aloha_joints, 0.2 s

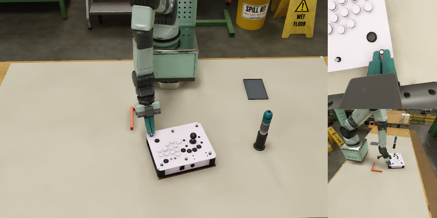R joints 12 47 -1 130 -34 -22 7, 428 -90 79, 40 10 -91, 25 -97 0, 6. Camera 1419 -57 1168, -71 2 -70, 2 100 0
[0.218, 0.817, -0.024, 2.262, -0.597, -0.379, 0.123, 0.07]

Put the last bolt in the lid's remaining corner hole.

[0.215, 0.819, -0.028, 2.266, -0.593, -0.386, 0.119, 0.00]
